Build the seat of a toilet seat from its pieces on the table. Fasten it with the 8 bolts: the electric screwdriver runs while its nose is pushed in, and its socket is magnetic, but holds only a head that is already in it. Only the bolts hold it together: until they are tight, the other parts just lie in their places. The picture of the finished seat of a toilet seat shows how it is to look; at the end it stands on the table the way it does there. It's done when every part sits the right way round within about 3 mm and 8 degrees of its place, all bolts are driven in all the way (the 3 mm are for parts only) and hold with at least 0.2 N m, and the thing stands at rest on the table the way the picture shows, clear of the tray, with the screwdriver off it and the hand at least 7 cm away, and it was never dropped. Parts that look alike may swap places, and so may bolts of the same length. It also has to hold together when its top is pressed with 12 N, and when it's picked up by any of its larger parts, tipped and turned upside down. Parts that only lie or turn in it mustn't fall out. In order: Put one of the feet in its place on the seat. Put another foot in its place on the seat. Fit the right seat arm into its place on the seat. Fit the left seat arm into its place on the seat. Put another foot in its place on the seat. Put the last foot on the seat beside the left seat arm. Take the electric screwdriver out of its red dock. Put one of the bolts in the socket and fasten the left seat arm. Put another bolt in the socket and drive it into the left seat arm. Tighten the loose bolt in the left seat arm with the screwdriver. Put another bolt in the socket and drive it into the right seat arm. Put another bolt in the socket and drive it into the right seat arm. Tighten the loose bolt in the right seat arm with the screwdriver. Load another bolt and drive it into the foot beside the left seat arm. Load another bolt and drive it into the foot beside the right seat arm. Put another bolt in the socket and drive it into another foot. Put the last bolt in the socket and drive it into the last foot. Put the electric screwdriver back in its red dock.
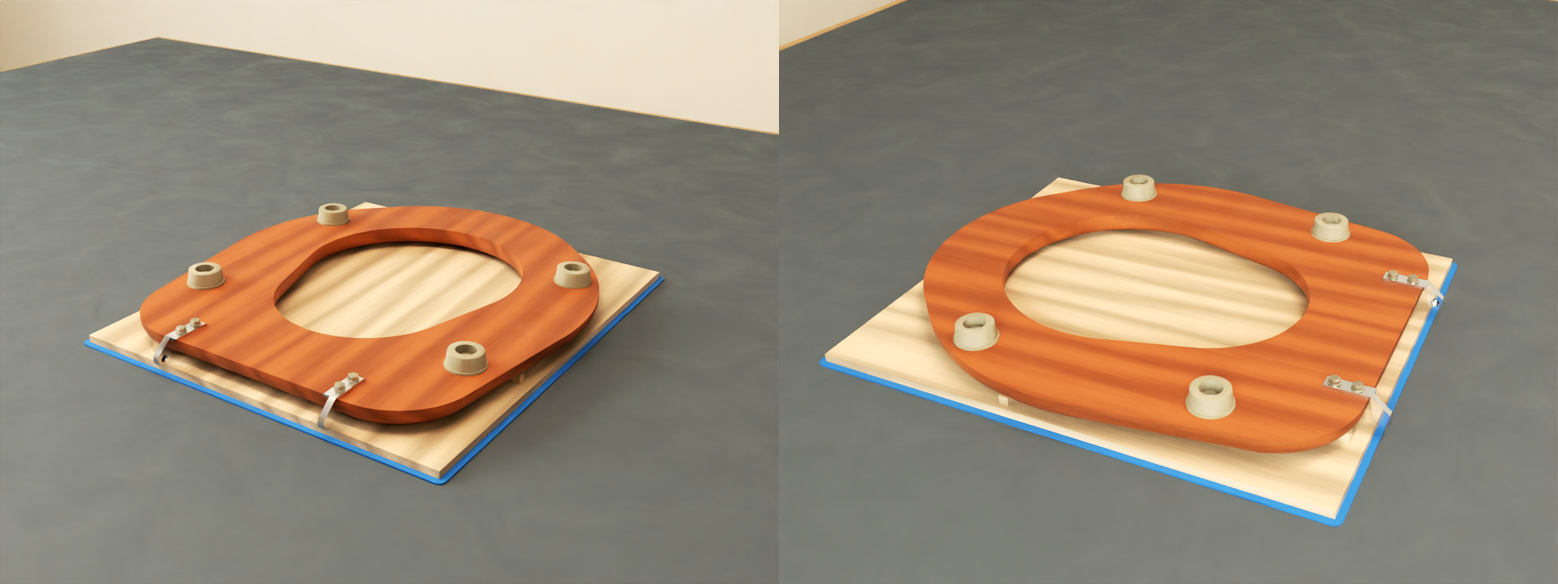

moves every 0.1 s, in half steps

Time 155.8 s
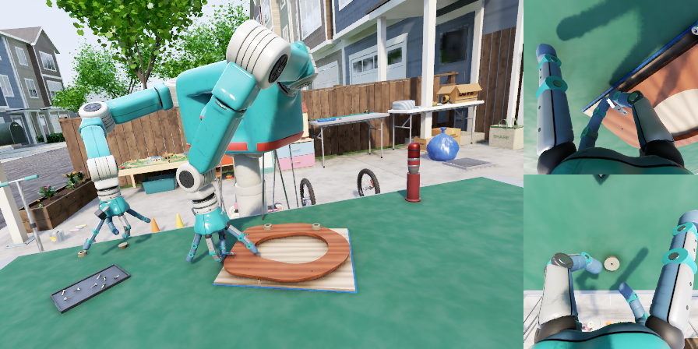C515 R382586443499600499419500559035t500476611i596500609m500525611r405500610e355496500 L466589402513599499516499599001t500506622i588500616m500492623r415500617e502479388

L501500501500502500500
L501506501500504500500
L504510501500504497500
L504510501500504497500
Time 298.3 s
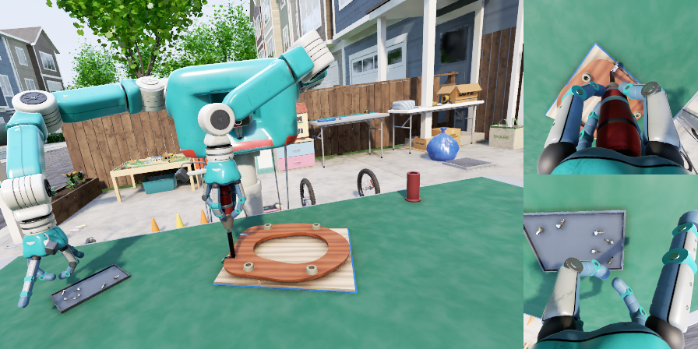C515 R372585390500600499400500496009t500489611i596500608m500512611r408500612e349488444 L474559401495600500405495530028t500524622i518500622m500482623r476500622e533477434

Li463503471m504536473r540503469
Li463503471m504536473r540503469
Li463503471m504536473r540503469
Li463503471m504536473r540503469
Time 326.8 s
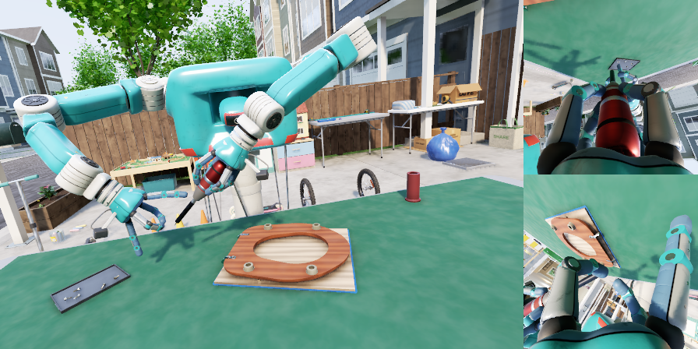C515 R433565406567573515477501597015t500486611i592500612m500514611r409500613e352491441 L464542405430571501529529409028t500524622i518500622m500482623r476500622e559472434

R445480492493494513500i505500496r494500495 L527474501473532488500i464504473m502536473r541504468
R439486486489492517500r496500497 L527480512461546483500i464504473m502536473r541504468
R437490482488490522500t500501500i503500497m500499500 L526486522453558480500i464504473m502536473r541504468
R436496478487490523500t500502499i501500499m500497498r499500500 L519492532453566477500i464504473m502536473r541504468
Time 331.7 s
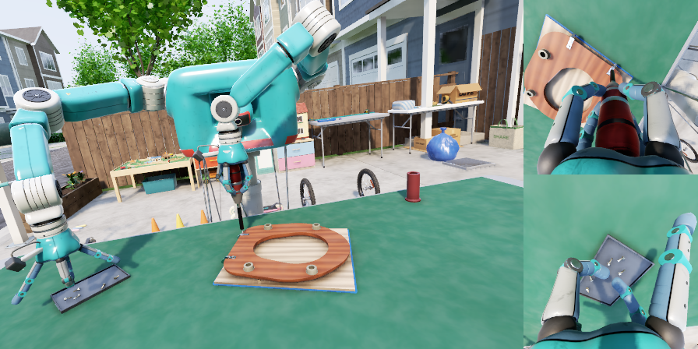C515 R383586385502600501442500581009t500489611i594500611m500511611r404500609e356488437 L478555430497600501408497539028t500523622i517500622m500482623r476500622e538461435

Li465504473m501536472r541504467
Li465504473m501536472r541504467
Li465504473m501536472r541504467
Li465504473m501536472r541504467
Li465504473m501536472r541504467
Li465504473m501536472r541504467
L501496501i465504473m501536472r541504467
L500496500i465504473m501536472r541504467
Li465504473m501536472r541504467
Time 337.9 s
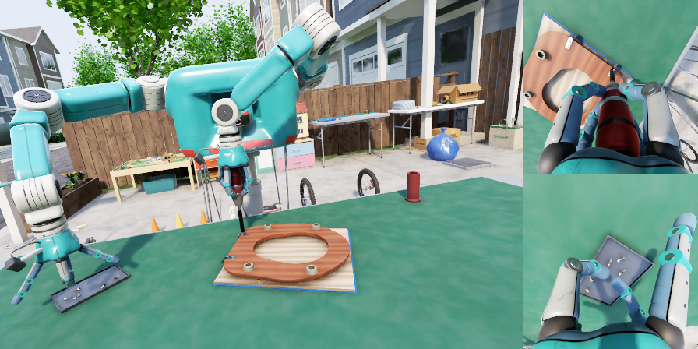C515 R383586385502600501442500581009t500489611i594500611m500511611r404500609e356488437 L478557430497600501408497539028t500524622i517500622m500482623r476500622e538462435

L500484503i465505473m501536472r541504467
Li465505473m501536472r541504467
Li465505473m501536472r541504467
Li465505473m501536472r541504467
Li465505473m501536472r541504467
Li465505473m501536472r541504467
Li465505473m501536472r541504467
Li465505473m501536472r541504467
Li465505473m501536472r541504467
Li465505473m501536472r541504467
Li465505473m501536472r541504467
Li465505473m501536472r541504467
Li465505473m501536472r541504467
Li465505473m501536472r541504467
Li465505473m501536472r541504467
Li465505473m501536472r541504467
Li465505473r541504467
Li465505473r541504467
Li465505473r541504467
Li465505473r541504467
Li465505473r541504467
Li465505473r541504466
Li465505473r541504466
Li465505473r541504467
Li465505473r541504467
Li465505473r541504466
Li465505473r541504466
Li465505473r541504466
Li465505473r541504466
Li465505473r541504466
Li465505473r541504466
Li465505473r541504466
Li465505473r541504466
Li465505473r541504466
Li465505473r541504466
Li465505473r541504466
Li465505473r541504466
Li465505473r541504466
Li465505473r541504466
Li465505473r541504466
Li465505473r541504466
Li465505473r541504466
Li465505473r541504466
Li465505473r541504466
Li465505473r542504466
Li465505473r542504466
Li465505473r542504466
Li465505473r542504466
Li465505473r542504466
Li465505473r542504466
Li465505473r542504466
Li465505473r542504466
Li465505473r542504466
Li465505473r542504466
Li465505473r542504466
Li465505473r542504466
R499500501 L500488503i465505473r542504466
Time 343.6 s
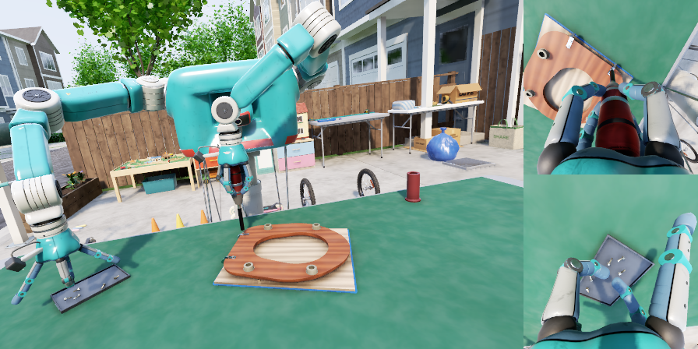C515 R383586385502600501442500581009t500489611i594500611m500511611r404500609e356488437 L478556430497600501408497539028t500524622i517500622m500482623r476500622e538461435

R499506501 L500478503i465505473r542504466
R500514503 L499470501i465505473r542504466
R500524503 L499464501i465505473r542504466
R500530503 L501468501i465505473r542504466
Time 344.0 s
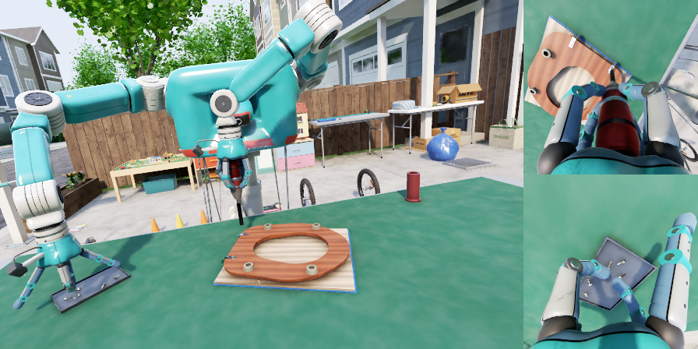C515 R383589385502600501442500582009t500489611i594500611m500511611r404500609e357491436 L478551430497600501408497539028t500524622i517500622m500482623r476500622e539458435

R500530503 L501476501i465505473r542504466
R501524501 L500486503i465505473r542504466
R501518501 Li465505473r542504466
R500510500 Li465505473r542504466
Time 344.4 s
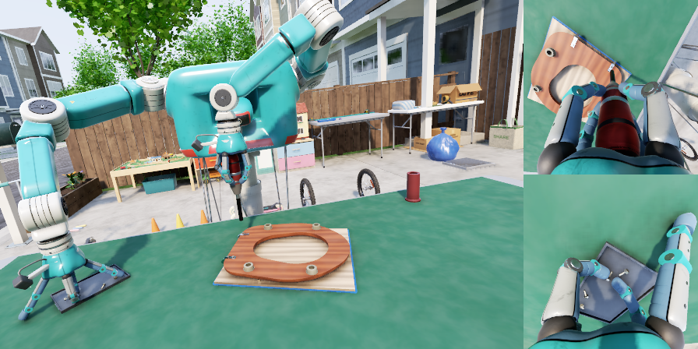C515 R383596385502600501442500581009t500489611i594500611m500511611r404500609e359495435 L478548431497600501408497539028t500524622i517500622m500482623r476500622e540457436

R500504500 Li465505473r542504466
R500504503i502500498 Li465505473r542504466
Li465505473r542504466
Li465505473r542504466
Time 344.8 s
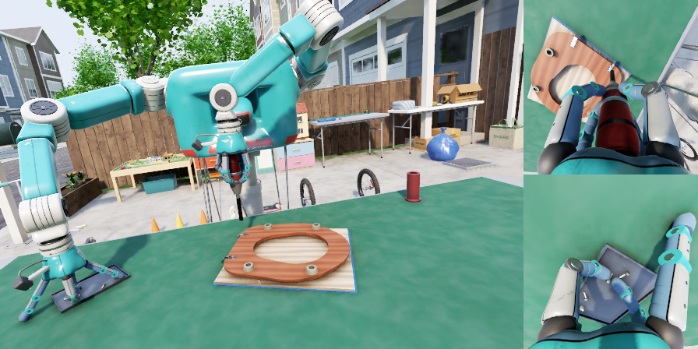C515 R384596385502600500442501581008t500490610i593500611m500511610r404500609e359495435 L478548431497600501408497539028t500524622i517500622m500482623r476500622e540457436

Rt500504501i503500497m500496501 Li465505473r542504466
Li465505473r542504466
Rt500504501m500496501 Li465505473r542504466
Rt500504501m500496501 Li465505473r542504466
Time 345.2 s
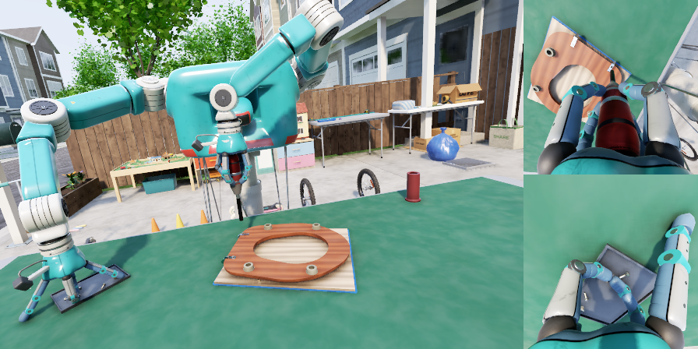C515 R384596385502600500442501581000t500493610i593500611m500507610r404500609e359495435 L478548431497600501408497539028t500524622i517500622m500482623r476500622e540457436

Rt500504501m500496501 Li465505474r542504467
Rt500500499m500498499 Li465505474r542504467
Rt500502497i501500499m500495496r502500502 Li465505473r542504466
Ri499500500r504500503 Li465505473r542504466
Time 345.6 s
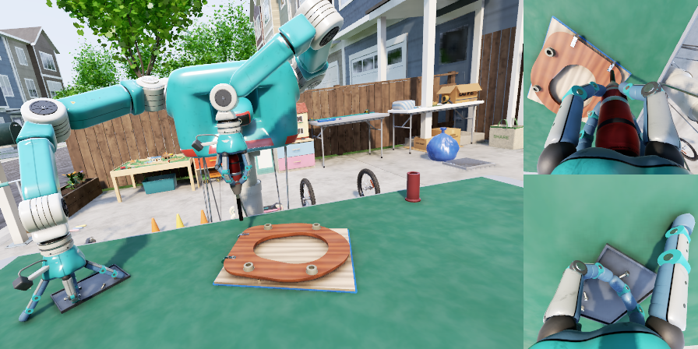C515 R384596385502600501442500581000t500494610i593500612m500506610r404500609e359495435 L478548431497600501408497539028t500524622i517500622m500482623r476500622e540457436

Ri499500501m500497497r505500504 Li465505473r542504466
Rt500502499i498500501 Li465505474r542504467
Ri498500501r505500504 Li465505474r542504467
R500500503i497500502m500496498r505500504 Li465505474r542504467
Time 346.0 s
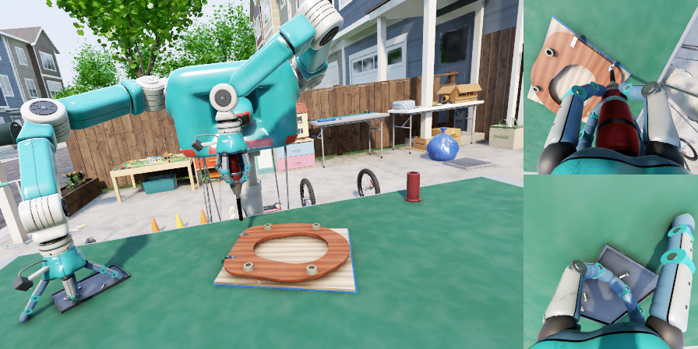C515 R384596385502600501442501581000t500494610i592500612m500506610r406500610e359495435 L478548431497600501408497539028t500524622i517500622m500482623r476500622e540457436

R500496503t500503498i495500504m500495497 Li465505473r542504466
R500488503i495500504m500494497r505500504 Li465505473r542504466
R500478503t500504497i495500504m500493496r505500504 L499494501i465505474r542504467
R500466503t500505497i494500504m500493495r505500504 Li465505474r542504467
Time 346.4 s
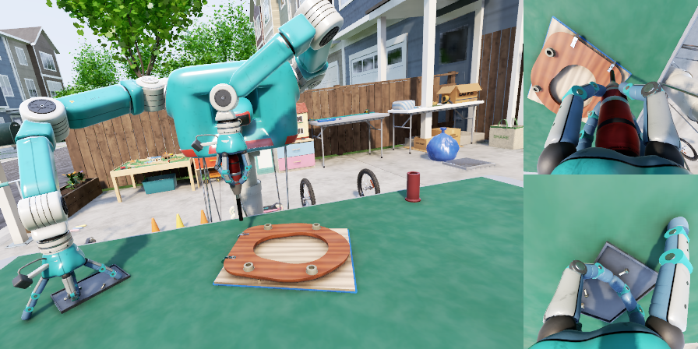C515 R384594385502600501442500581000t500494610i588500615m500505610r410500614e359494436 L478548430497600501408497539028t500524622i517500622m500482623r476500622e540457436

R500460503i494500504r506500504 Li465505474r542504467
R500458503 Li465505473r542504466
R499464501i496500503 Li465505473r542504466
R499474501r504500502 Li465505474r542504467
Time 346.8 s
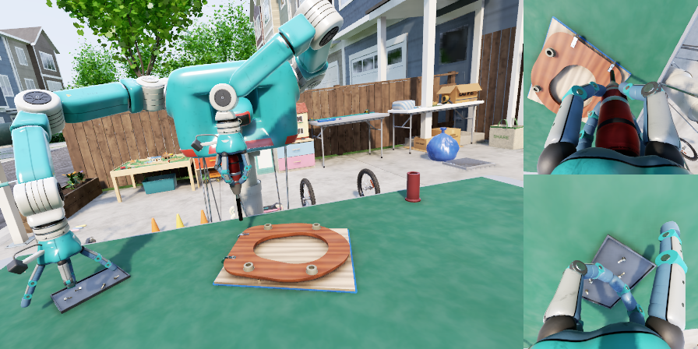C515 R383586385502600501442500581000t500495610i583500619m500506610r416500618e356489437 L478548431497600501408497539028t500524622i517500622m500482623r476500622e540457436

R499484501i499500501r504500502 Li465505474r542504467
Ri502500499r504500502 Li465505474r542504467
Rr504500502 Li465505474r542504467
Rr504500502 Li465505474r542504467
Li465505474r542504467
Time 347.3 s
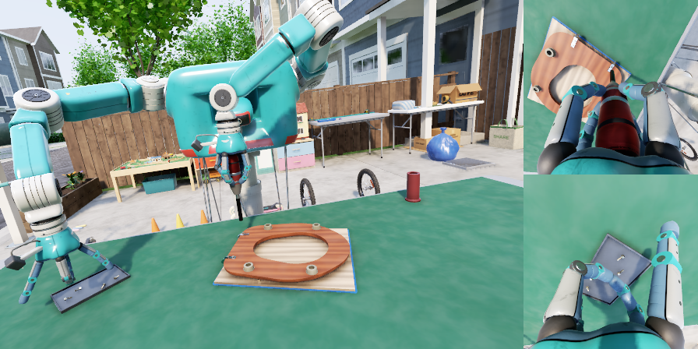C515 R383585385502600501442500581000t500495610i583500619m500506610r422500621e356488437 L478548431497600501408497539028t500524622i517500622m500482623r476500622e540457436

Rr503500501 Li465505474r542504467
Li465505474r542504467
Li465505474r542504467
Li465505474r542504467
R501494501 L500494500500498500500i465505474r542504467
R504486504501502496500 L501492499500488503500i465505474r542504467e503492503
R510476507503504491500 L503488494502474507500i465505474r542504467
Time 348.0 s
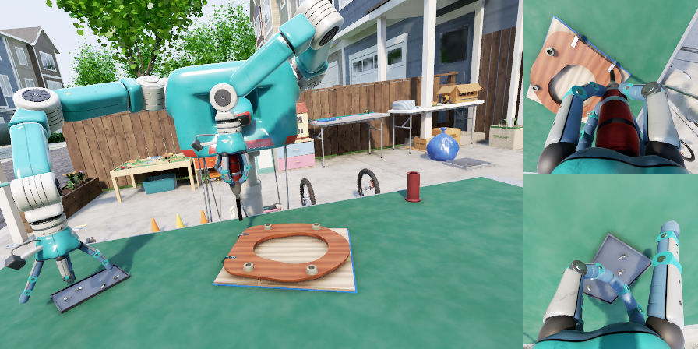C515 R384585386502600501442500582000t500495610i584500618m500506610r425500622e355487437 L478548430497600501407497537028t500524622i517500622m500482623r476500622e540456436

R522466509504508487500 L501484487503458511500i465505474r542504467
R533460512505510483500 L501482482506442517500t500471482i465505474r542504467
R544458517506512479500 L503480473511430521500i465505474r542504467
R550460522508514477500 L505476469513422521500i465505474r542504467
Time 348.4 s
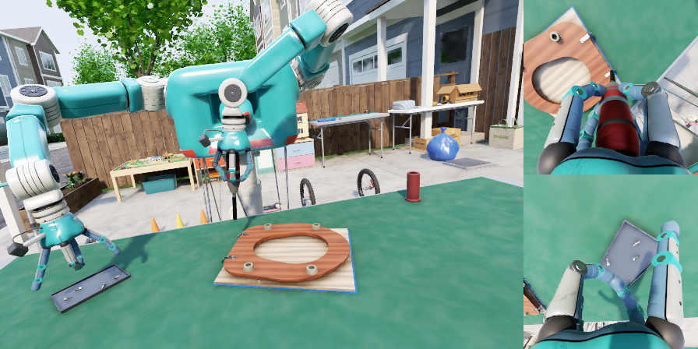C515 R391577388516599504449504586000t500495610i584500618m500506610r425500622e353485440 L478545426484599502402484493028t500524622i517500622m500482623r476500622e547456436

R556462525509512476500 L506474467518418522500i465505474r542504467e540492504
R559464528511512474500 L506474470521418522500i465505474r542504467
R565468528509514476500 L505474469526420522500i465505474r542504467
R566474529509514476500 L505476469529422522500i465505474r542504467
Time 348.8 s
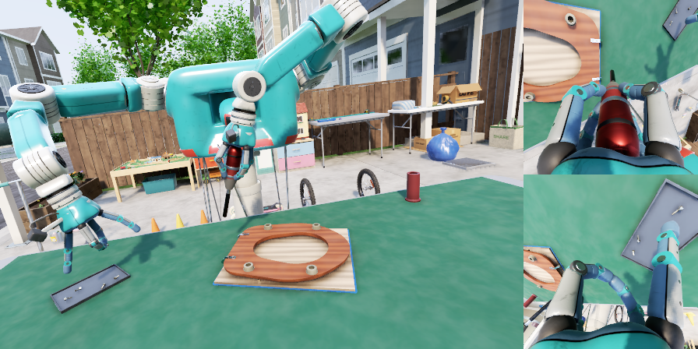C515 R405569394534594508459507591000t500495610i584500618m500506610r425500622e351483441 L478541419466594503428476435028t500524622i517500622m500482623r476500622e556455437

R566478529511512474500e499502501 L503476467532422522500i465505474r542504467
R567480528512512476500 L503476467535424522500i465505474r542504467
R569480526512512476500 L502476469540426521500i465505474r542504467
R567484528512510476500 L502476469543428521500i465505474r542504467
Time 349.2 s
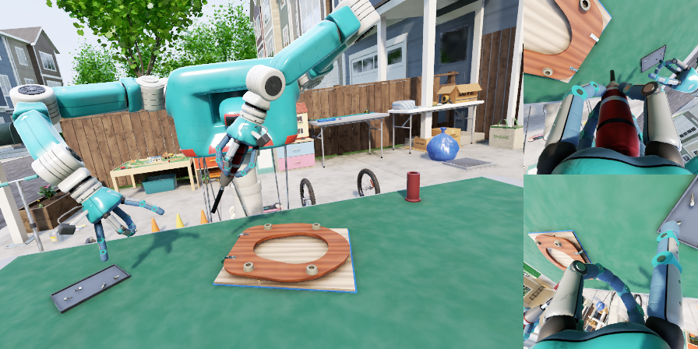C515 R421565399552585512469506595000t500495610i584500618m500506610r425500622e351485441 L478536411449586503480492402028t500524622i517500622m500482623r476500622e563458438

R566490526513510477500 L500476467546430521500i465505474r541504467
R562498525512510478500 L496478469549434521500i465505474r541504467
R553508522509508481500t500504497 L491484472547440520500i465505474r541504467
R540512519508506486500 L484492479542448517500i465505474r541504467
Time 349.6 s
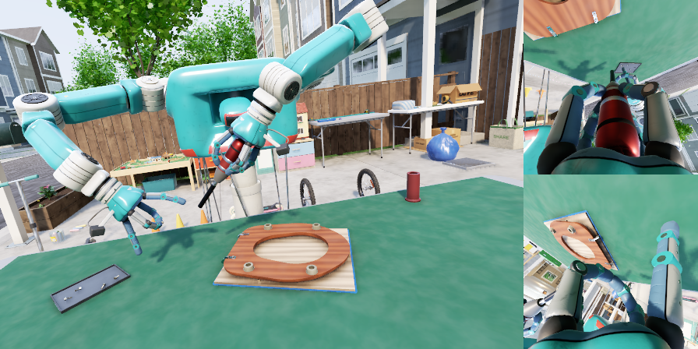C515 R434565404565574515476501597000t500495610i584500618m500506610r425500622e353491440 L477532403435576503528528408028t500524622i517500622m500483622r476500622e568463437

R527512515505504491500 L473504494534462513500i465505474r541504467
R516508509501502496500 L466514504524476509500i465505474r541504467
L464520512511488505500i465505474r541504467
L468520517503494503500i465505474r541504467
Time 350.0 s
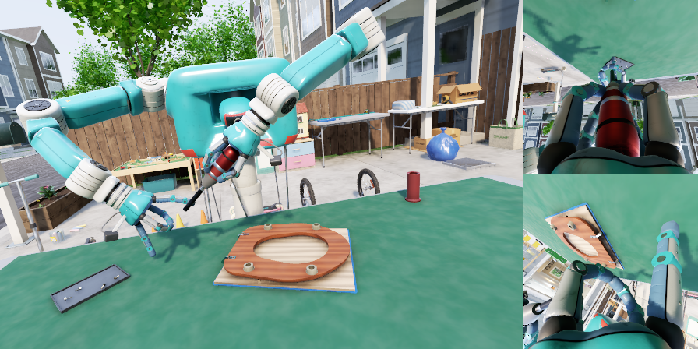C515 R439567406569571516478500598000t500495610i584500618m500506610r425500622e354494440 L471535402429570503543547423028t500524622i517500622m500483622r476500622e564468436

R499498501500500500500m500492494 L476514516500498500500i465505474r541504467
L488506510i465505474r541504467
L495500506i465505474r541504467
Li465505474r541504467
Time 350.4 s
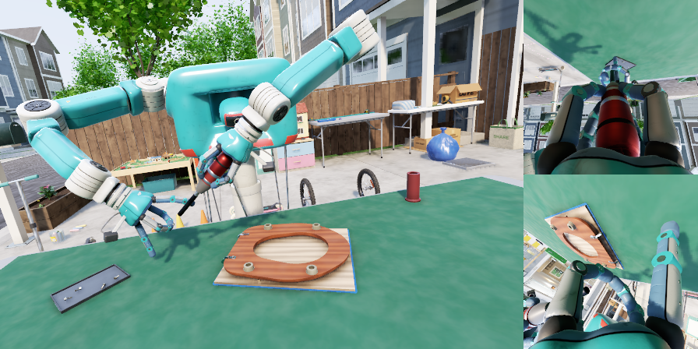C515 R439568406569571516478500598000t500495610i584500618m500505610r425500622e354494440 L466538405429570503544548424028t500524622i517500622m500483622r476500622e561468435

Li465505474r541504467
Li465505474r541504467
Li465505474r541504467
Li465505474r541504467
Li465505474r541504467
Li465505474r541504467
Li465505474r541504467
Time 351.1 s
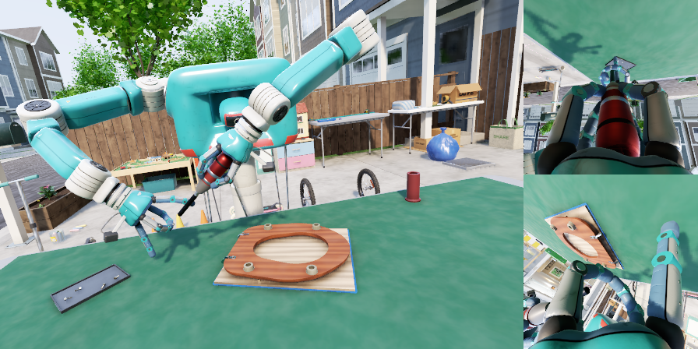C515 R439568406569571516478500598000t500495610i584500618m500505610r425500622e354494440 L466538405429570503544548424028t500524622i517500622m500483622r476500622e561468435

Li465505474r541504467
Li465505474r541504467
Li465505474r541504467
Rt500502498i501500499m500496496r499500500 Li465505474r541504467
Rt500502499i503500498m500496497r496500498 Li465505474r541504467
Ri504500497r494500497 Li465505474r541504467
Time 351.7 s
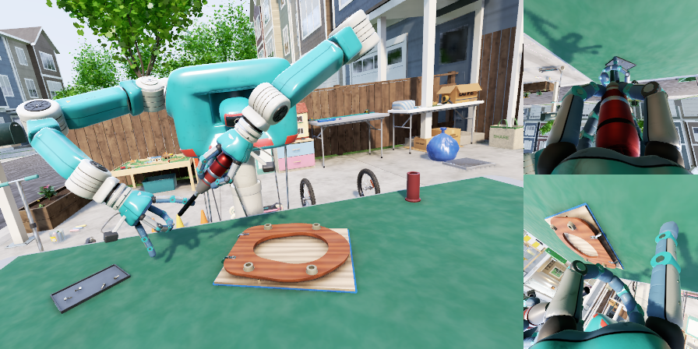C515 R439568406569571516478500598000t500495610i583500619m500505610r423500621e354494440 L466538405429570503544548424028t500524622i517500622m500483622r476500622e561468435

Ri506500496r494500497 Li465505474r541504467
Rr495500497 L500496503i465505474r541504467
Rr496500498 L497500503i465505474r541504467
L493504504i465505474r541504467
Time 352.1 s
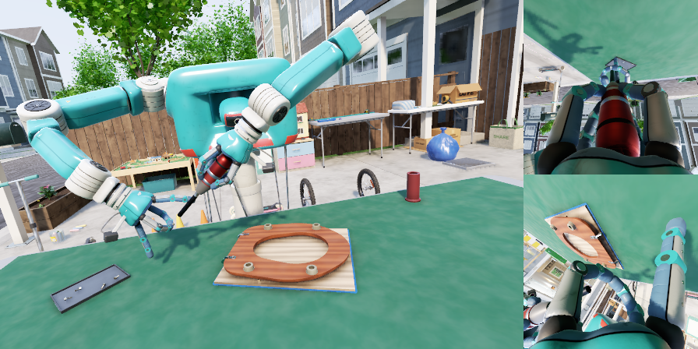C515 R439568406569571516478500598000t500495610i588500615m500505610r417500618e354494440 L466539405429570503544548424028t500524622i517500622m500483622r476500622e561469435

L489508506500502500500i465505474r541504467
Ri501500499 L486512506499502501500i465505474r541504467
L487510505497502500500i465505474r541504467
L492504503i465505474r541504467
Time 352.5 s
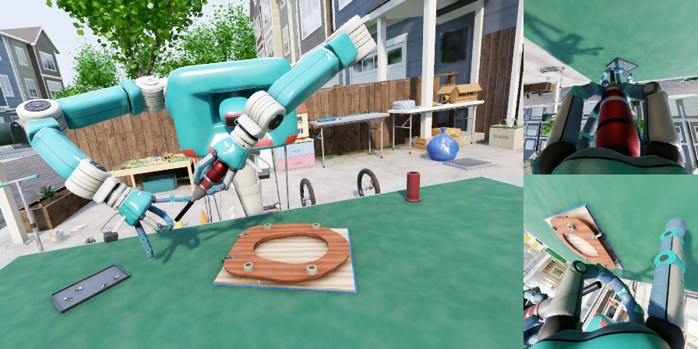C515 R439568406569571516478500598000t500495610i587500616m500505610r416500617e354494440 L463542406429570503543547423028t500524622i517500622m500483622r476500622e559471434

L496498504i465505474r541504467
R500494503 Li465505474r541504467
Li465505474r541504467
Li465505474r541504467
R499496501 Li465505474r541504467
Li465505474r541504467
Li465505474r541504467
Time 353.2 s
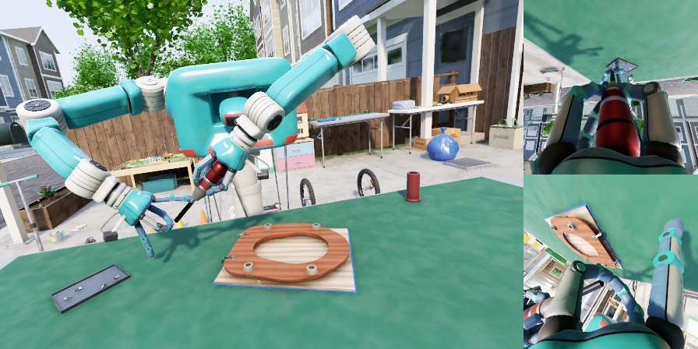C515 R439568406569571516478500598000t500495610i587500616m500505610r416500617e354494440 L463543406429570503543547423028t500524622i517500622m500483622r476500622e558471434

Li465505474r541504467
Li465505474r541504467
Li465505474r541504467
Li465505474r541504467
Li465505474m499535473r541504467
L499496501i465505474r541504467
L497498500i465505474r541504467
L496500502i465505474r541504467
L496500502i465505474r541504467
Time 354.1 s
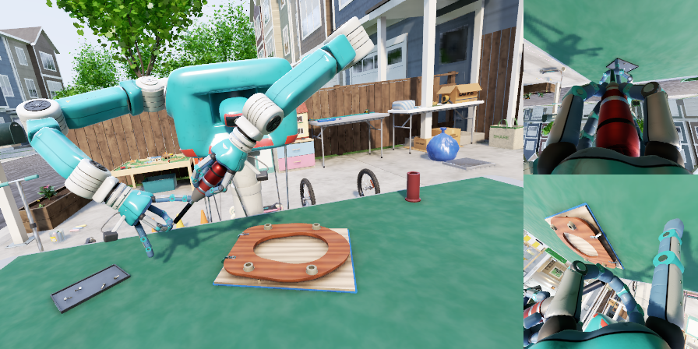C515 R439568406569571516478500598000t500495610i587500616m500505610r416500617e354494440 L462543406429570503543547423028t500524622i517500622m500483622r476500622e557472434

L496500502i465505474r541504467
L496498504i465505474r541504467
L496498504i465505474r541504467
L496498504i465505474m499535473r541504467
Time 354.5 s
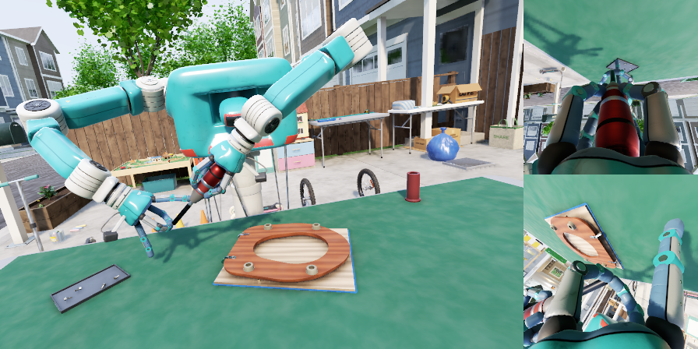C515 R439568406569571516478500598000t500495610i587500616m500505610r416500617e354494440 L461544406429570503543547423028t500524622i517500622m500483622r476500622e557473434

L494500503i465505474m499535473r541504467
L494500503i465505474m499535473r541504467
Rt500503498 Li465505474m499535473r541504467
L497496503i465505474m499535473r541504467
Li465505474m499535473r541504467
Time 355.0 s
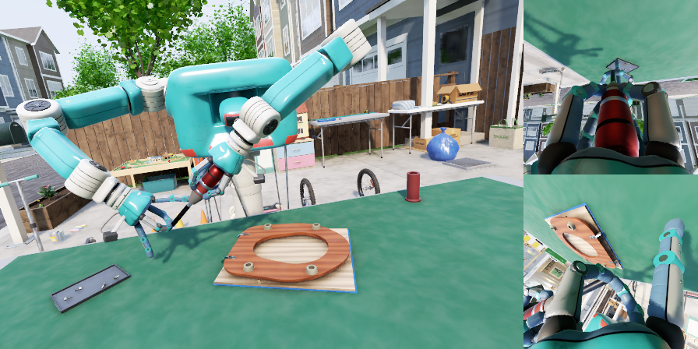C515 R438568406569571516478500598000t500495610i587500616m500505610r416500617e354494440 L461545406429570503543547423028t500524622i517500622m500483622r476500622e556473433

Li465505474m499535473r541504467
Li465505474m499535473r541504467
Li465505474m499535473r541504467
Li465505474m499535473r541504467
Li465505474m499535473r541504467
Li465505474m499535473r541504467
Li465505474m499535473r541504467
Li465505474m499535473r541504467
Li465505474m499535473r541504467
Li465505474m499535473r541504467
Li465505474m499535473r541504467
Li465505474m499535473r541504467
Li465505474m499535473r541504467
Li465505474m499535473r541504467
Li465505474m499535473r541504467
Li465505474m499535473r541504467
Li465505474m499535473r541504467
Li465505474m499535473r541504467
Li465505474m499535473r541504467
Li465505474m499535473r541504467
Li465505474m499535473r541504467
Li465505474m499535473r541504467
Li465505474m499535473r541504467
Li465505474m499535473r541504467
Rt500501499i501500499m500497498 Li465505474m499535473r541504467
Rt500501500i501500500m500499500 Li465505474m499535473r541504467
Rt500499500m500501500 Li465505474m499535473r541504467
Rt500497500i501500499m500503500 Li465505474m499535473r541504467
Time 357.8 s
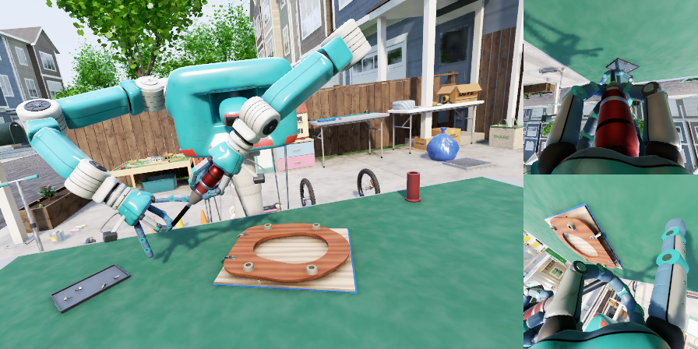C515 R438568406569571516478500598000t500495611i588500616m500506611r416500617e354494440 L460545406429570503543547423028t500524622i517500622m500483622r476500622e556473433

R503496503t500495500m500504500 Li465505474m499535473r541504467
Rm500504500 Li465505474m499535473r541504467
R501496501t500497500m500503500 Li465505474m499535473r541504467
Li465505474m499535473r541504467
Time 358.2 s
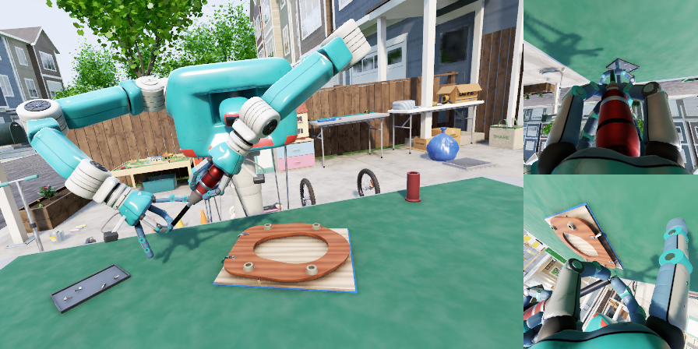C515 R439568406569571516478500598006t500490611i588500615m500510610r416500618e354494440 L460545406429570503543547423028t500524622i517500622m500483622r476500622e555473433

R499494501t500496500i502500499m500505500r496500497 L501494501i465505474m499535473r541504467
R493492502i505500496m500504500r493500496 L504492498i465505474m499535473r541504467
R484488502t500496501i506500495m500504501r491500494 L513486495497502500500i465505474m499535473r541504467
R473484502499500501500r490500492 L520478494496506499500i465505474m499535473r541504467
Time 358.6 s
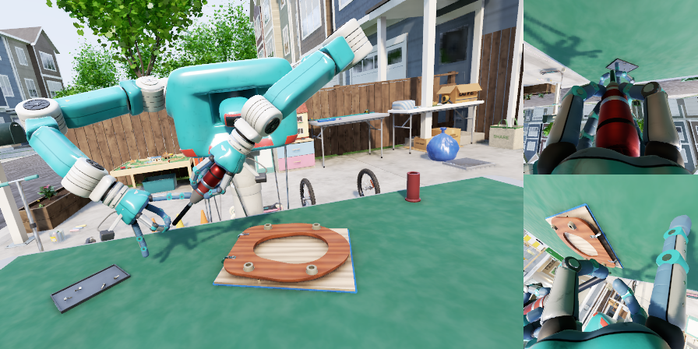C515 R436566406569571516478500598014t500486611i591500613m500514611r409500613e353494441 L462544405429570503542546422028t500524622i517500622m500483622r476500622e557473434

R462480500497498506500i505500495r494500495 L527474495487512496500i465505474m499535473r541504467
R450480494493494510500i506500495 L531474499476524491500i465505474m499535473r541504467
R443482490491492513500m500499500r497500497 L530478506466538487500i465505474m499535473r541504467
R437488491488490519500i503500497 L527482515456552483500i465505474m499535473r541504467
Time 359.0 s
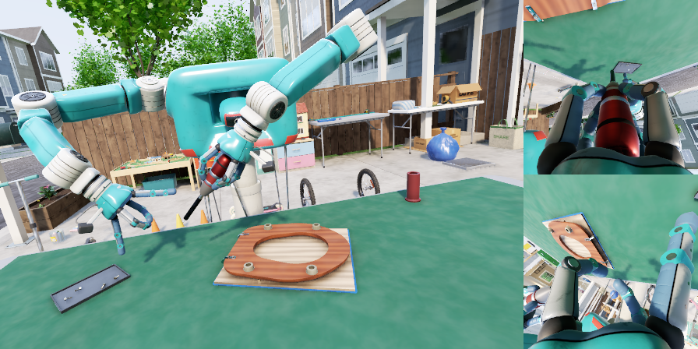C515 R425563404562577514474503596015t500486612i595500609m500514611r406500610e349488444 L469540405435576503525526407028t500524622i517500622m500483622r476500622e560468435

R435494488487488523500t500501500i502500498 L523486522451562482500i465505474m499535473r541504467
R434496485487488523500r498500498 L521492530451566479500i465505474m499535473r541504467
R433502484487486523500m500499500 L519496535451570479500i465505474m499535473r541504467
R436506484487486523500t500501500 L517500535457572479500i465505474m499535473r541504467
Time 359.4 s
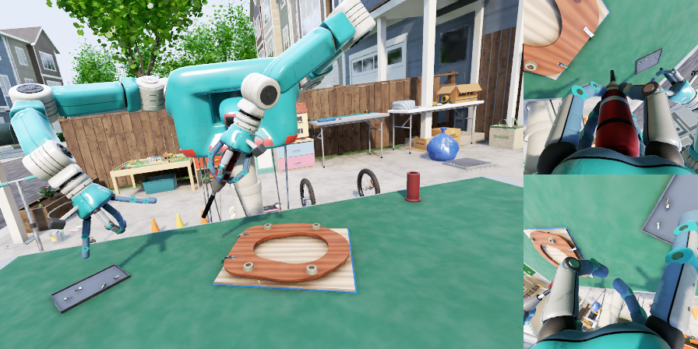C515 R410564401546588511463508593013t500487611i596500608m500513611r406500611e347483446 L474540412450586503475489404028t500523622i517500622m500483623r476500622e559460436

R439510484487486523500t500501499m500498499 L514502535460574479500i465505474m499535473r541504467
R437514485489486523500t500501500m500499500r497500497e501486499 L511506538463574479500i465505474m499535473r541504467
R437518485489486523500t500501499m500499499r498500498 L513508539467576480500i465505474m499535473r541504467
R440522485488484524500t500503498i497500502m500496497r499500499 L511510538471580478500i465505474m499535473r541504467
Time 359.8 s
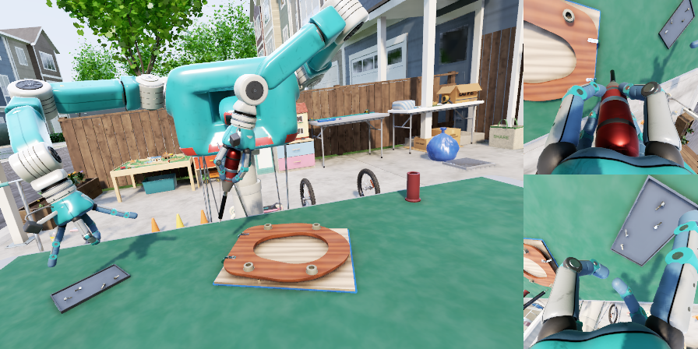C515 R397568397531595508453508588011t500488611i596500608m500512611r406500611e347480446 L477542419464593502430475433027t500523622i517500622m500483623r476500622e555456436

R444528486491484524500t500504497i495500504m500494496r502500502 L510512536475580477500i465505474m499535473r541504467
R447530486491484524500t500505497i495500504m500493496r505500504 L505512535478580477500i465505474m499535473r541504467
R451534487492484523500i495500504r506500504 L505516532482580478500i465505474m499535473r541504467
R460540490494486521500t500498503i504500497m500504504r496500497 L507522528487576479500i466505474m499535473r541504467e465506500
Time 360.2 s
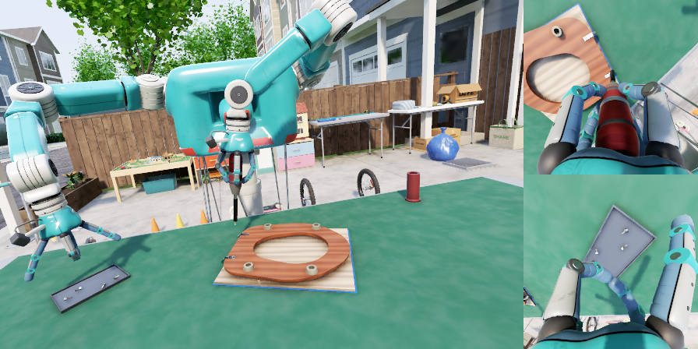C515 R385576394513599504442504581000t500492608i591500612m500506607r411500614e348482445 L479547426483598502402483491027t500523622i517500622m500483623r476500622e548456436

R469542493494490519500e514518485 L506524525490570482500i466505474m499535473r541504467
R480534495496492513500r492500494 L503520520492556485500i466505474m499535473r541504467
R487524496497496509500t500498501 L500514511495538490500i466505474m499535473r541504467
R496518502499498504500 L500510508498520493500i466505474m499535473r541504467
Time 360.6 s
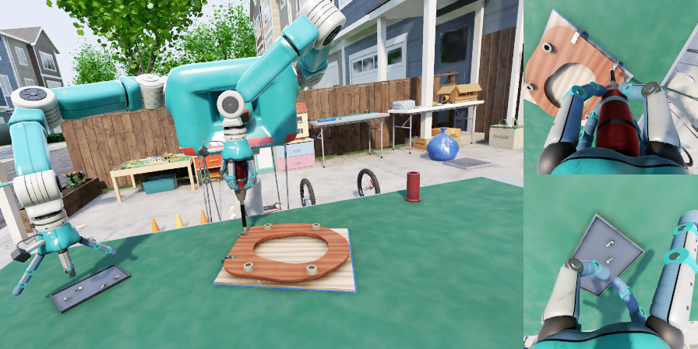C515 R379585392502600502436500577009t500489611i596500608m500511611r405500609e351486442 L481553430495600501407495535027t500523622i517500622m500483622r476500622e541457435

R499504501 L499500504500508497500i466505474m499535473r541504467
R500498503 L500496503i466505474m499535473r541504467
Li466505474m499535473r541504467
Li466505474m499535473r541504467
Li466505474m499535473r541504467
